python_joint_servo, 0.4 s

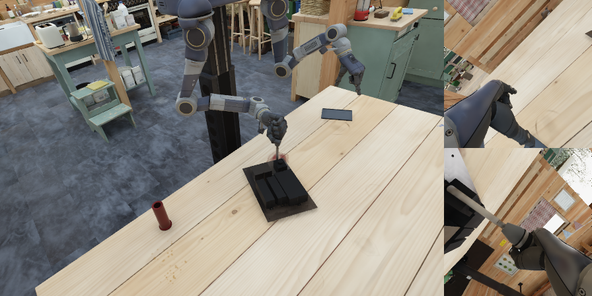R joints -40 -16 -8 92 -97 -72 15, 404 -179 947, 50 -87 0, 87 50 1, 0, tips 35 64 103, 20 37 69, 6 36 68, -9 33 62, -22 38 54. L joints 60 15 -44 115 23 -89 -15, 443 271 982, 0 0 -100, -99 17 0, 70, tips 15 12 123, 16 -102 125, 6 -44 75, -10 -40 66, -21 -39 60. Torso joints 676. Base. Camera 912 -796 1562, -63 46 -62, 66 74 -12
right.servo_j([-0.703, -0.281, -0.142, 1.607, -1.699, -1.259, 0.265])
right.gripper.move(0.000)
right.move_thumb(0.035, 0.064, 0.103)
right.move_index(0.020, 0.037, 0.069)
right.move_middle(0.006, 0.036, 0.068)
right.move_ring(-0.009, 0.033, 0.062)
right.move_little(-0.022, 0.038, 0.054)
left.servo_j([1.039, 0.253, -0.770, 2.007, 0.409, -1.559, -0.270])
left.gripper.move(0.070)
left.move_thumb(0.015, 0.012, 0.123)
left.move_index(0.016, -0.102, 0.125)
left.move_middle(0.006, -0.044, 0.075)
left.move_ring(-0.010, -0.040, 0.066)
left.move_little(-0.021, -0.039, 0.060)
torso.move(0.676)
base.move(0.000, 0.000, 0.000)

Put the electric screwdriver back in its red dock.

right.servo_j([-0.700, -0.283, -0.143, 1.624, -1.690, -1.255, 0.254])
right.move_thumb(0.034, 0.066, 0.102)
right.move_index(0.021, 0.044, 0.058)
right.move_middle(0.005, 0.044, 0.059)
right.move_ring(-0.009, 0.041, 0.055)
right.move_little(-0.021, 0.038, 0.054)
left.servo_j([1.040, 0.252, -0.770, 2.006, 0.408, -1.557, -0.272])
left.move_thumb(0.016, 0.011, 0.123)
left.move_index(0.016, -0.106, 0.123)
left.move_middle(0.006, -0.044, 0.074)
left.move_ring(-0.010, -0.041, 0.065)
left.move_little(-0.021, -0.040, 0.060)
